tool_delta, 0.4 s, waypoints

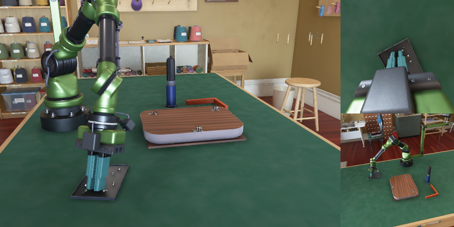R -166 356 591, -12 95 -30, -93 0 37, 9. Camera 375, 0 32 95, 100 1 0

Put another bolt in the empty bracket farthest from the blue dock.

R499500501500500500491
